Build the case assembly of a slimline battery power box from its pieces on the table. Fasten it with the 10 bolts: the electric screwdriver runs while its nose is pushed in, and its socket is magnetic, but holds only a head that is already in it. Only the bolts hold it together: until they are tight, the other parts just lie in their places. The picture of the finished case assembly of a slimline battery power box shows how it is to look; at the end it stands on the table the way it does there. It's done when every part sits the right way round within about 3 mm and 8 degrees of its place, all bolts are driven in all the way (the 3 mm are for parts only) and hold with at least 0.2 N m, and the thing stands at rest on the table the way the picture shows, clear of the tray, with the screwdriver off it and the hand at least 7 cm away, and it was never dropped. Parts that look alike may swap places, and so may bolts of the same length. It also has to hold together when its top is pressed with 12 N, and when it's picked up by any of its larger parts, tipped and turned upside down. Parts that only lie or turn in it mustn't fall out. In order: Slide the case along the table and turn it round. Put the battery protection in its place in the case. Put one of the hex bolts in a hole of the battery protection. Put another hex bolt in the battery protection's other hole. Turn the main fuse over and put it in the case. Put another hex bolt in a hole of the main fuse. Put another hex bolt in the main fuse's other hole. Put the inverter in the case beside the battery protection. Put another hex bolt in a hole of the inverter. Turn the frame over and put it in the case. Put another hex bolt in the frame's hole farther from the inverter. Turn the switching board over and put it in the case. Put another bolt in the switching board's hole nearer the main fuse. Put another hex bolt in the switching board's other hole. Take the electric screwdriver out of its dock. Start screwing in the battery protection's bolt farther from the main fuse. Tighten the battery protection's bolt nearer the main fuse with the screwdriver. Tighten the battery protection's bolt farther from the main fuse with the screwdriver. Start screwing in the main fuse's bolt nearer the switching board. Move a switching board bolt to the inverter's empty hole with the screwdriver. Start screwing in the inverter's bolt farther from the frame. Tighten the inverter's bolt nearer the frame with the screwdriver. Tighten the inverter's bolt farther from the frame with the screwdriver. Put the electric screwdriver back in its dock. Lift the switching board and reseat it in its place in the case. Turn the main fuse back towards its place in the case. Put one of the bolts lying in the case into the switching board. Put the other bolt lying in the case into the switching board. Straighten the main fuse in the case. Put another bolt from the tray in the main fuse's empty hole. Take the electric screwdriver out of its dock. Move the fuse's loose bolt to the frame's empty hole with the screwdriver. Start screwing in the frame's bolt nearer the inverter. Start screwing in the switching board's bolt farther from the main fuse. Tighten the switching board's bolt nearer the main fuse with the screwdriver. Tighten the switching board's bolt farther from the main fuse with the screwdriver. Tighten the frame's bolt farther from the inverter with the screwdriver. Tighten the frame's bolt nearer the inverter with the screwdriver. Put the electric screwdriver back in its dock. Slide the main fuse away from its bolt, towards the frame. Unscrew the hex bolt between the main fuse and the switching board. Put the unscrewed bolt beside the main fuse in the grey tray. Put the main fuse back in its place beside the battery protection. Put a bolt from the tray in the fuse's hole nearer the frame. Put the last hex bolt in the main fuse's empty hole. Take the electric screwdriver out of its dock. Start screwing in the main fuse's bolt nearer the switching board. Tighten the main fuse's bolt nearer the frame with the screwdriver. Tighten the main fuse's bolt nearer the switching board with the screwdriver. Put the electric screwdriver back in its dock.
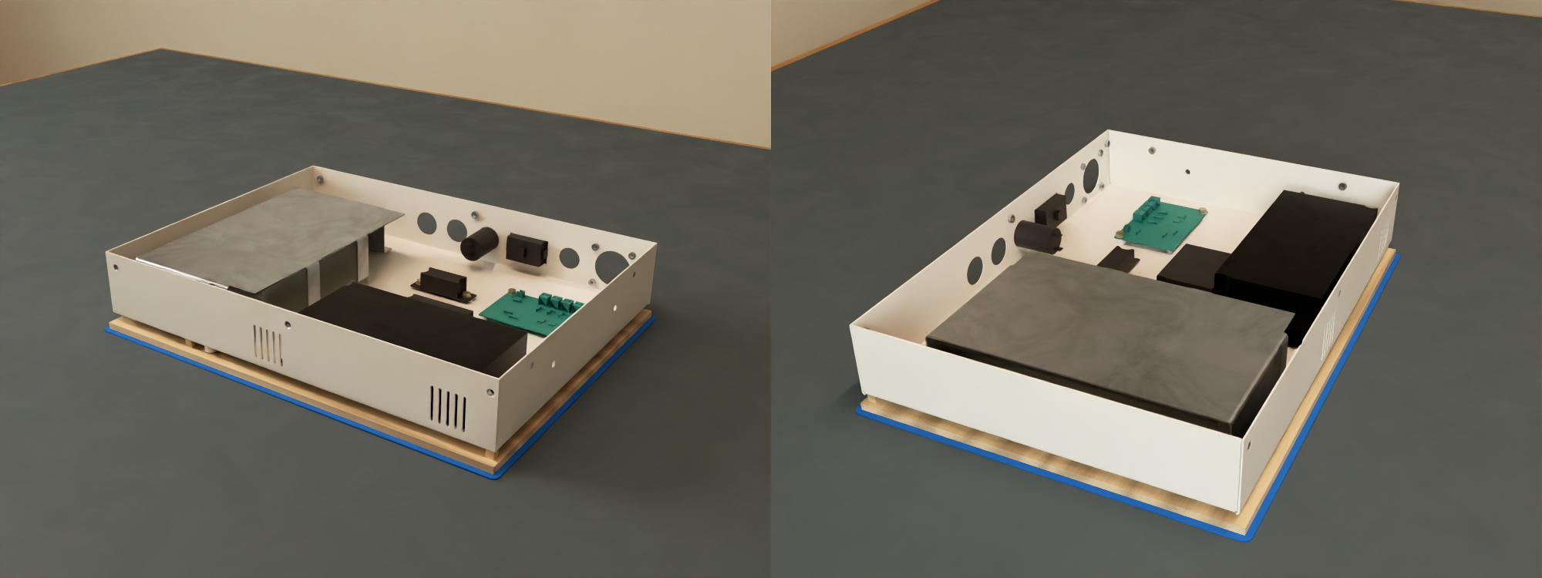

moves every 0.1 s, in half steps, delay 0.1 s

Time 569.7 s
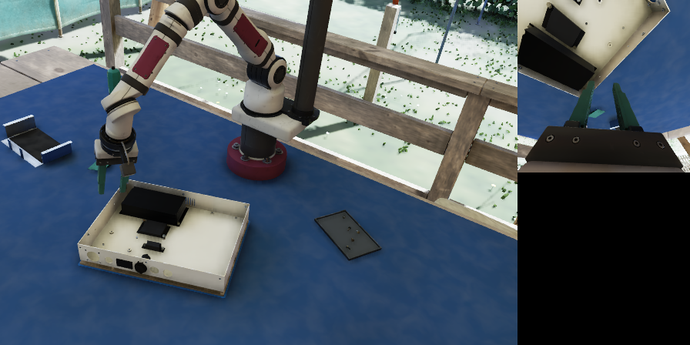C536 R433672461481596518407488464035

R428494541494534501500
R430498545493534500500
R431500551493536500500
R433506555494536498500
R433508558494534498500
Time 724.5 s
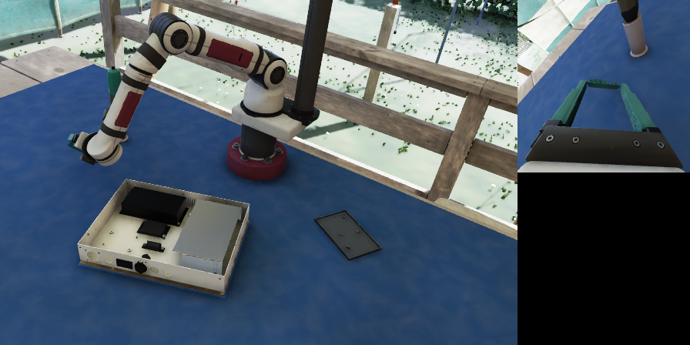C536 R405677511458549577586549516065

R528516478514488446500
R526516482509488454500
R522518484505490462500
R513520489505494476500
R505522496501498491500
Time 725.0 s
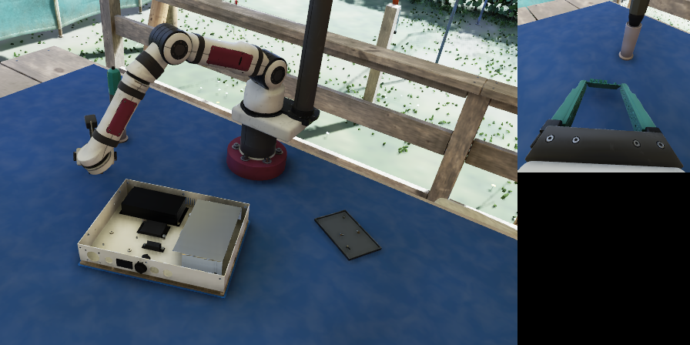C536 R412681506473554580596504529065

R501516498
hold
hold
hold
R500500500501500498500
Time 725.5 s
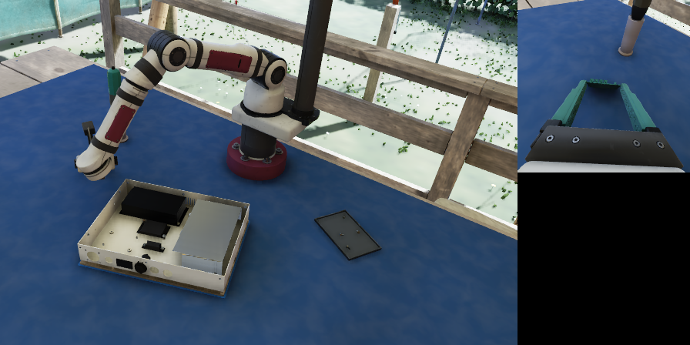C536 R413685505475555580595500530065

hold
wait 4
R500500500500500500508
R502502497496500499500
R504508491491498499500
R504508488488498496500
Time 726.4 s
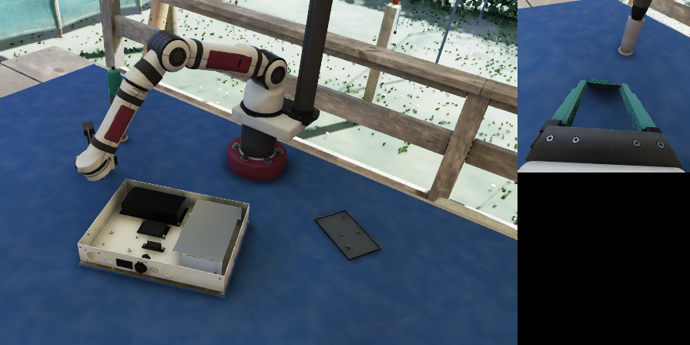C536 R413685505475555580595500530066

R504508488484500495500
R503506492480502493500
R502506494480500493508
R502506494480500493500
R502506494479500495500
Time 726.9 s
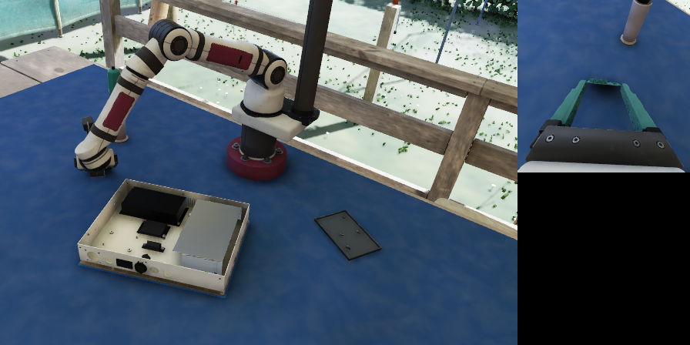C536 R414687502478567570595500531066

R504506495479500495500
R504506495480502493500
R502506494480502493500
R501506496480500493500
R501506496482500494500
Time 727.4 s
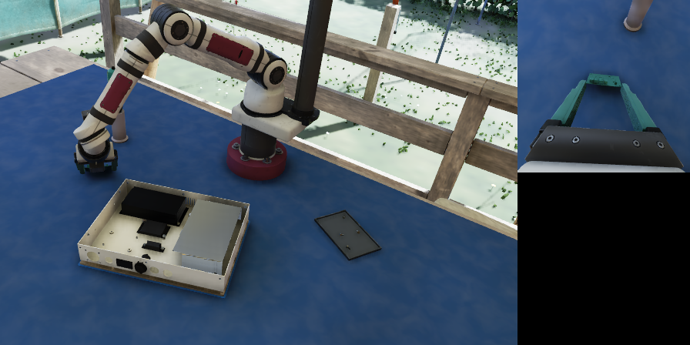C536 R415688500482580557595500530066

R501506496481500496500
R501506496479500495500
R501506496480500493500
R501504498480500493500
R501506498482500494500
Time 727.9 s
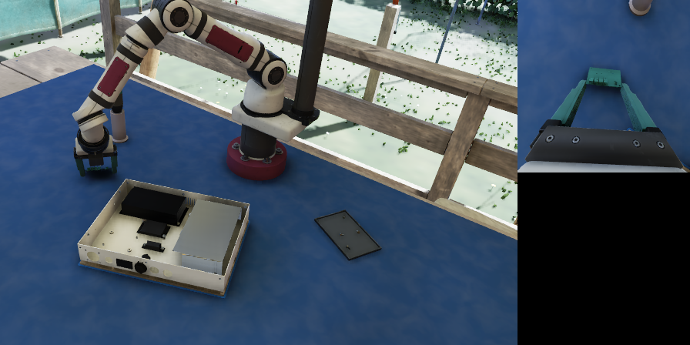C536 R415689499487590542595500530066

R501506496481500496500
R501506496479500495500
R501506498480500493500
R500506497482500494500
R500506497482498494500
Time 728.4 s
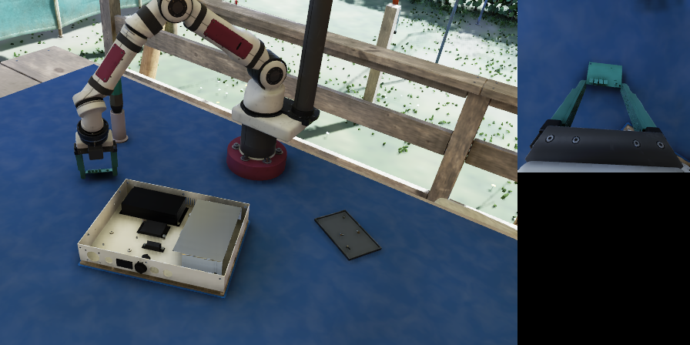C536 R416691498492597525595500530066

R500506497480500493500
R501506498480500493500
R501506498481500496500
R501508498484500495500
R501508498486500495500
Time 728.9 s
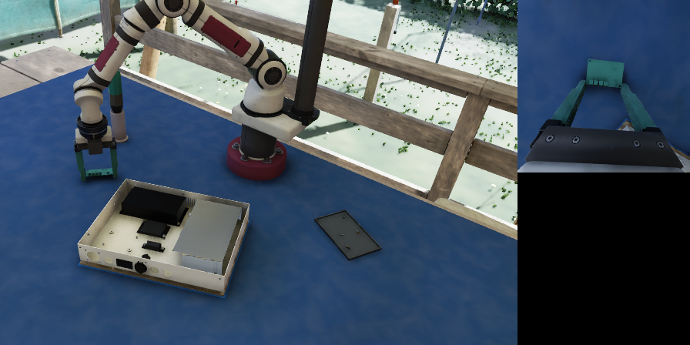C536 R416693498498600507595500531066

R500506500491500499500
hold
hold
hold
hold
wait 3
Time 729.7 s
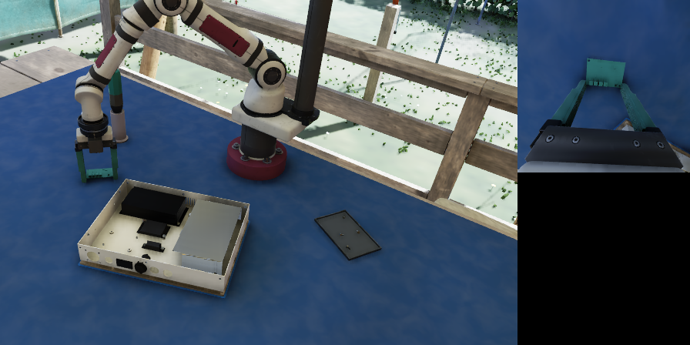C536 R416694498499600501595500530066

R500500500500500500514
R500500500500500500510
hold
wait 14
R500498500
R499490502
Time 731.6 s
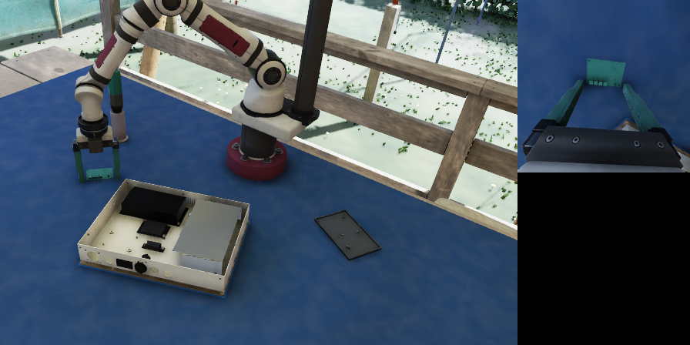C536 R416694498499600501595500530076

R499478504
R497472515
R493474527501500498504
R491488526
R495504516
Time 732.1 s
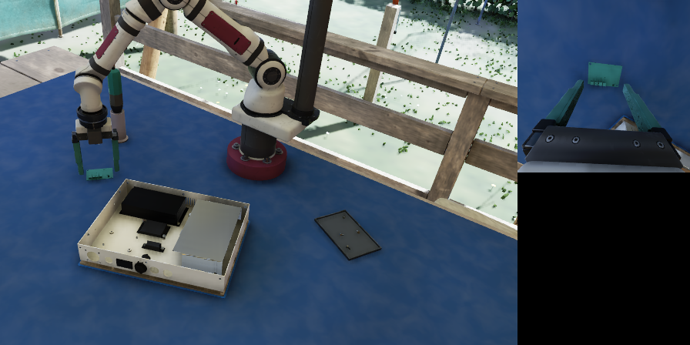C536 R415688501500600501595500530080

R498508506500500500500
hold
R500500500
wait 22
R500502500
R498508499500504500500
R497516500
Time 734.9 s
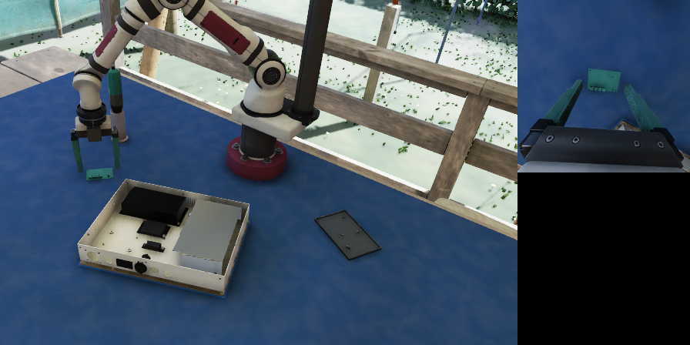C536 R414689503500600501595500530080

R500518500500502500500
R500514500
hold
hold
hold
